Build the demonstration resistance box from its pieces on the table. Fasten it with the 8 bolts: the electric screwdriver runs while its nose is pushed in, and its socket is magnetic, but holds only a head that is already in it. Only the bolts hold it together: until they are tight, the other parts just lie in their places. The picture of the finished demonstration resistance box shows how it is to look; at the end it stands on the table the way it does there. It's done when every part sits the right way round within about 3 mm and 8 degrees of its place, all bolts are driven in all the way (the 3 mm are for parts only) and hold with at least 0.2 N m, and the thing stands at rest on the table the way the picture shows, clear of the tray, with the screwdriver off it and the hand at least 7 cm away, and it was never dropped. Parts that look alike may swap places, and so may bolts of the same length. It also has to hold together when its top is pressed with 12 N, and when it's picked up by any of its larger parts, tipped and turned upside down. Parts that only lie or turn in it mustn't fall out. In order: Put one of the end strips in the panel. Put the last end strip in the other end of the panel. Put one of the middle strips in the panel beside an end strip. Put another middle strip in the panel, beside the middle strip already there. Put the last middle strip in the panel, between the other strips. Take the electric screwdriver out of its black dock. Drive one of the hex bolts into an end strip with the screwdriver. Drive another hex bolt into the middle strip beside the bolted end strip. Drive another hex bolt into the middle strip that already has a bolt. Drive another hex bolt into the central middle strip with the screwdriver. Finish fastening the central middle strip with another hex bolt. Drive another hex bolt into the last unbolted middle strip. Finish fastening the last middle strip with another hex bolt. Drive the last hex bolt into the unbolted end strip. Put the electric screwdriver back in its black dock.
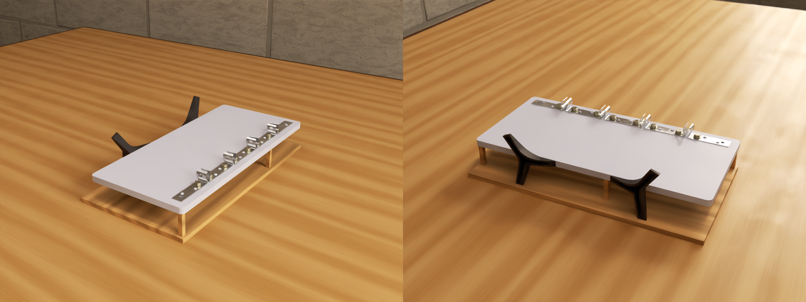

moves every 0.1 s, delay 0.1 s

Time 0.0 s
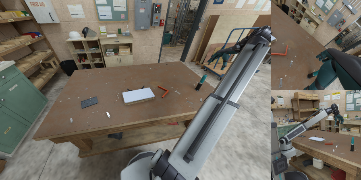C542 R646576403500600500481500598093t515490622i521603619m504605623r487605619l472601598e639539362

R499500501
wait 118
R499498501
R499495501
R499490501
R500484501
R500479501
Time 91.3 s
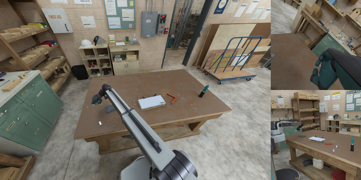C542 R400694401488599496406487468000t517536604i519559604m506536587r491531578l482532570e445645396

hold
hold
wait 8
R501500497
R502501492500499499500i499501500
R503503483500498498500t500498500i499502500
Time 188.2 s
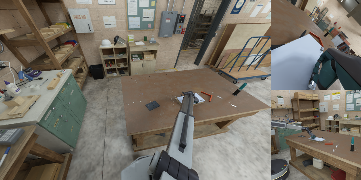C542 R664708427514599499595487530000t518540603i520552602m507533573r492529566l483531559e618657395

hold
hold
R500502500
hold
R501502500
R501502501i501496497
hold
hold
hold
R500502501
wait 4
Rt500502500
hold
hold
hold
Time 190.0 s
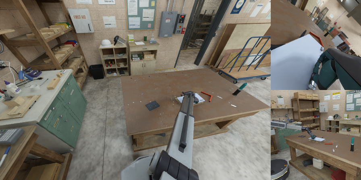C542 R664708427514599499595487530000t518541603i520552602m507533573r492529566l483531559e618657395

Rt500501500i500498498r500500499
Rt501500500i500499500r500500501l500500501
Rt500499500i500501500r499500500l499500500
R500502501r500500499l501500500
Rt500498500i500501500r500500499l501500500
Rt500498501i500501500l501500500
Rt500494503i499504501
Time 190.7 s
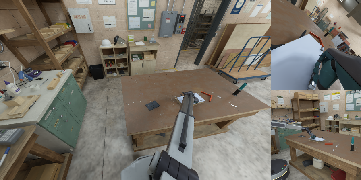C542 R664708427514599499595487530000t518540602i520554603m507533573r492529566l483531558e618657395

Rt500493503
hold
Rt500495501i500501500m500500501r500500501l500500501
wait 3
R499501500
R499499500
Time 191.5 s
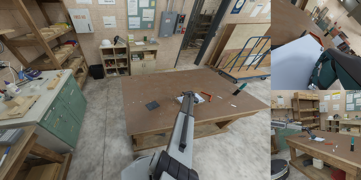C542 R664708427513599499595488530000t518535603i519558603m507533574r492529567l483531559e618656395

R499496500
R500492499
R501488498t500501500i500502500m500501503r500500503l500500503
R501486496t500503500i500502501m500502508r500501507l500501506
R501486494m499502510r499502508l499501508
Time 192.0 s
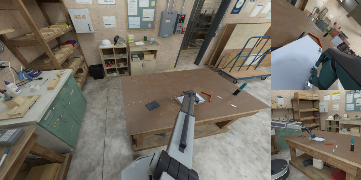C542 R664703425514599499595487530000t518534604i519559604m507534577r492529570l483531562e618652394

R501489494t499502500m499502508r499502507l499501507
R501493496m499502505l500501505
R501496498m500501503r500501503l500501503
hold
R500499500
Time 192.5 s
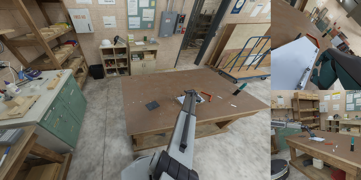C542 R665700423514599499595487530000t517536604i519559604m506536586r491532578l482533570e618649391

Rl500500501
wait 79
R499497501
R499494501
R500490501
R500486500
R500486500
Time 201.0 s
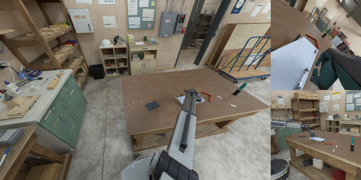C542 R665696423514599499594487530000t517536604i519559604m506536586r491532578l482532571e618646391

R499488500
R499492501
hold
hold
R500500500
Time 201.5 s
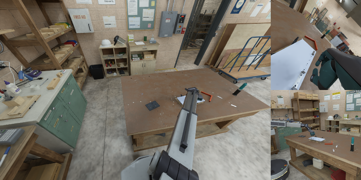C542 R665692423514599499595487530000t517536604i519559604m506536586r491532578l482532571e618643391

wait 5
R499500501
R498500501
R498500500 B500499500
hold
R499500500 B500498500
R497500501
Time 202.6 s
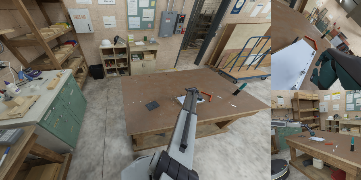C543 R668694417514599499594487530000t517536604i519559604m506536586r491532578l482532571e621645385

R497500501 B500498500
R496500500 B500497500
R497500500 B500497500
R497500500 B500497500
R496499500 B500496500
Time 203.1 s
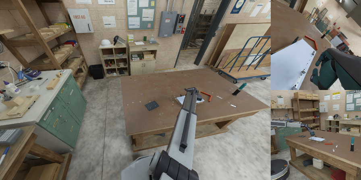C543 R666694417514599499594487530000t517536604i519559604m506536586r491532578l482532571e620645385

R495499500 B500496500
R495500500 B500496500
R495500500 B500496500
R495500500 B500495500
R495500499 B500495500
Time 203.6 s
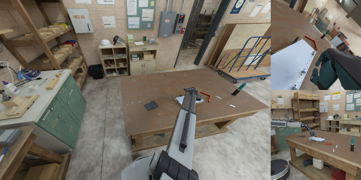C542 R664692418514599499594487530000t517536604i519559604m506536586r491532578l482532571e618642386

R495500499 B500494500
R494500500 B500494500
R493500500 B500494500
R493500499 B500494500
R493500499 B500493500
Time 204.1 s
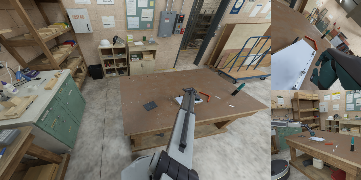C542 R661691420514599499594487530000t517536604i519559604m506536586r491532578l482532571e615642388

R493500499 B500493500
R493500499 B500493500
R491500499 B500492500
R491500500 B500492500
R492500500 B500492500
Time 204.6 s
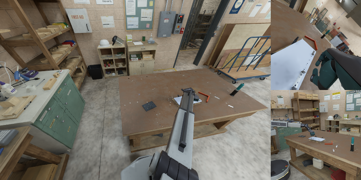C542 R655690416514599499595487530000t517536604i519559604m506536586r491532578l482532571e609641383

R492500499 B500491500
R491500499 B500491500
R491500499 B500491500
R490499499 B500491500
R490500499 B500490500
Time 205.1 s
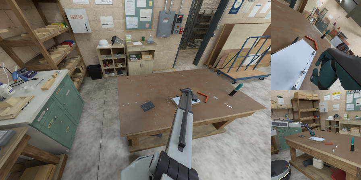C542 R655692415514599499595487529000t517536604i519559604m506536586r491532578l482532571e610642383

R490500499 B500490500
R490500499 B500490500
R489500499 B500490500
R489500498 B500489500
R489500498 B500489500
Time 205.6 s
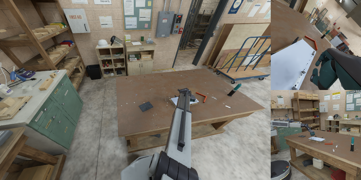C543 R649693413514599499595487530000t517536604i519559604m506536586r491532578l482532571e605644380

R489500499 B500488500
R488500499 B500488500
R489501498 B500488500
R488500498 B500488500
R487500499 B500488500
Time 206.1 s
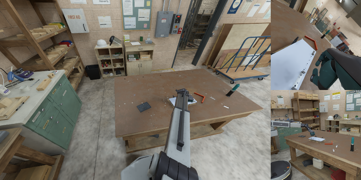C541 R641691418514599499595487530000t517536604i519559604m506536586r491532578l482532571e597641385

R487500499 B500488500
R487500498 B500487500
R487500498 B500487500
R488500498 B500487500
R487500498 B500486500
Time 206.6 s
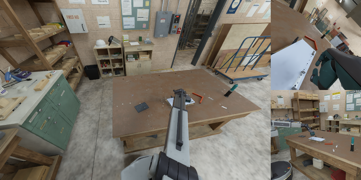C542 R634689414514599499595487530000t517536604i519559604m506536586r491532578l482532571e591639380

R486501498 B500486500
R486501499 B500486500
R486500498 B500486500
R486500498 B500486500
R485500498 B500485500
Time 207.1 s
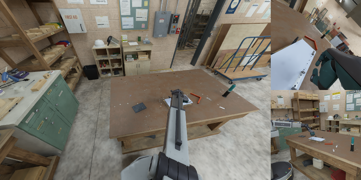C542 R626691414514599499594487530000t517536604i519559604m506536586r491532578l482532571e585641379

R485500498 B500485500
R486500498 B500485500
R485500498 B500485500
R485500498 B500485500
R485500498 B500485500
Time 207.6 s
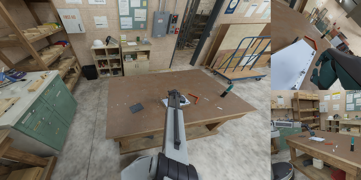C542 R620692410514599499594487530000t517536604i519559604m506536586r491532578l482532571e579642375

R485500498 B500484500
R484501498 B500484500
R484501498 B500484500
R484500498 B500484500
R484500498 B500483500
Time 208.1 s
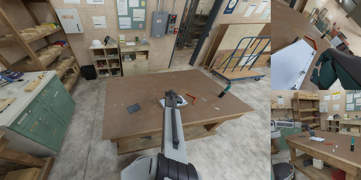C542 R609693411514599499594487531000t517536604i519559604m506536586r491532578l482532571e570643376

R485500497 B500483500
R485500497 B500484500
R483500498 B500484500
R483500498 B500483500
R484500498 B500483500
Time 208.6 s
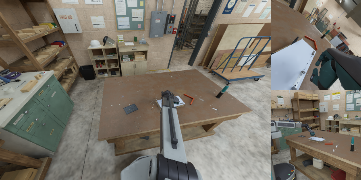C542 R600692407514599499594487530000t517536604i519559604m506536586r491532578l482532571e562642372

R484500498 B500483500
R483500497 B500483500
R483500498 B500482500
R483500498 B500482500
R483501498 B500483500
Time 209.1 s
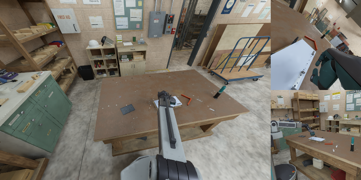C542 R596690407514599499594487531000t517536604i519559604m506536586r491532578l482532571e559640371

R482501497 B501483500
R483500497 B501482500
R484500498 B500482500
R483500498 B500482500
R482500497 B500482500
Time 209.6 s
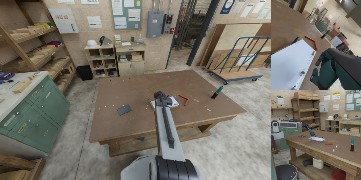C542 R583691404514599499594487530000t517536604i519559604m506536586r491532578l482532571e548641368

R483501498 B500482500
R483500497 B500482500
R483500497 B500482500
R483500498 B500482500
R482501498 B500482500
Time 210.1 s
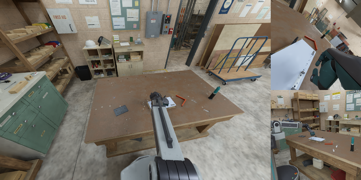C541 R573684405514599499595487529000t517536604i519559604m506536586r491532578l482532571e539633369

R483501498 B500482500
R483500498 B500482500
R483500497 B500482500
R482500497 B500482500
R482500497 B500481500
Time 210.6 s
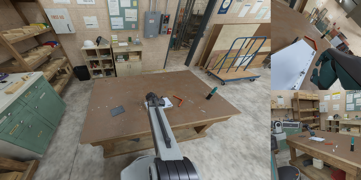C542 R563690405514599499594487530000t517536604i519559604m506536586r491532578l482532571e532640369

R483500498 B500481500
R483501498 B500482500
R482501498 B500482500
R483500497 B500482500
R484500497 B500482500
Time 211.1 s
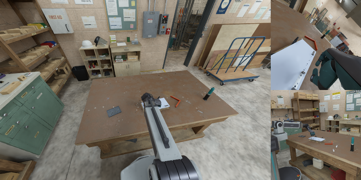C541 R557690399514599499595487529000t517536604i519559604m506536586r491532578l482532571e527639364

R483500498 B500482500
R482500498 B500482500
R483500497 B500482500
R483501497 B500482500
R483501498 B500482500
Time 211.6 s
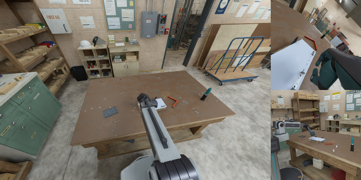C541 R547694399514599499594487530000t517536604i519559604m506536586r491532578l482532571e519643363

R483500498 B500482500
R483500498 B500482500
R484500498 B500482500
R483500497 B500483500
R483500497 B500483500
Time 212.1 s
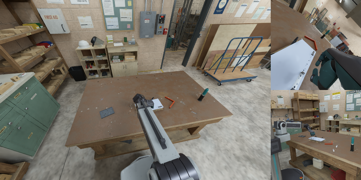C542 R538692394514599499595487530000t517536604i519559604m506536586r491532578l482532571e512642359

R483501497 B500482500
R485501498 B500482500
R485500498 B500483500
R484500498 B500483500
R483500498 B500483500
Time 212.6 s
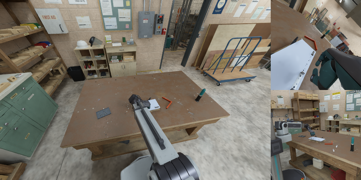C541 R531691390514599499594487530000t517536604i519559604m506536586r491532578l482532571e508640356

R484500498 B500483500
R484500498 B500483500
R485500498 B500484500
R485500498 B500484500
R484501498 B500484500
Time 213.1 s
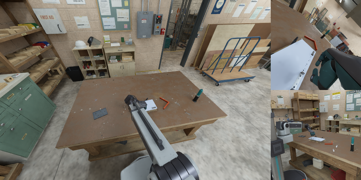C542 R520693392514599499595487529000t517536604i519559604m506536586r491532578l482532571e498642358

R485501498 B500483500
R485500498 B500484500
R486500498 B500484500
R485500498 B500484500
R486500498 B500484500
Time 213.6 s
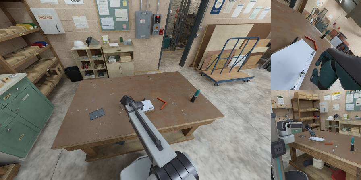C542 R510693388514599499595487530000t517536604i519559604m506536586r491532578l482532571e489643355

R486500498 B500485500
R486500498 B500485500
R485500498 B500485500
R487500498 B500485500
R487500498 B500485500
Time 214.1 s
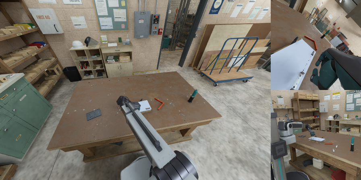C542 R503691390514599499594487530000t517536604i519559604m506536586r491532578l482532571e483641357

R487500499 B500486500
R487500499 B500486500
R486500498 B500486500
R487500498 B500486500
R488500498 B500486500
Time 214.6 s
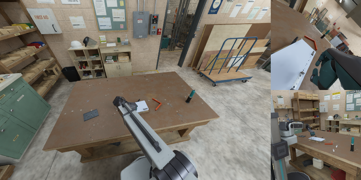C542 R497690387514599499594487530000t517536604i519559604m506536586r491532578l482532571e478639355

R489500499 B500487500
R489500499 B500487500
R488501498 B500487500
R488501498 B500487500
R488500499 B500488500
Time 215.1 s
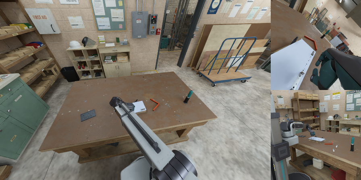C543 R487694385514599499594487530000t517536604i519559604m506536586r491532578l482532571e470644354

R489500499 B500488500
R490500499 B500488500
R490500499 B500488500
R490500499 B500489500
R490500499 B500489500
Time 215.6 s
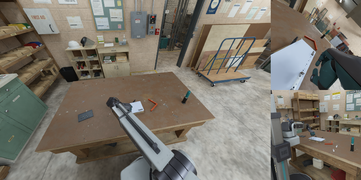C542 R481692392514599499595487529000t517536604i519559604m506536586r491532578l482532571e464641361

R490500499 B500489500
R491500499 B500489500
R491500499 B500490500
R491500499 B500490500
R491500499 B500490500
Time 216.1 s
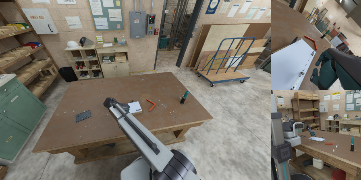C542 R480691383514599499595487530000t517536604i519559604m506536586r491532578l482532571e464641353

R492500499 B500491500
R492500499 B500491500
R492500499 B500491500
R493500499 B500491500
R493500499 B500492500
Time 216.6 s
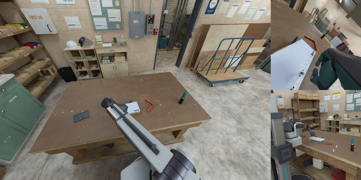C542 R471692382514599499594487531000t517536604i519559604m506536586r491532578l482532571e456642352

R493500499 B500492500
R493500500 B500492500
R494500500 B500492500
R494500500 B500493500
R494500499 B500494500
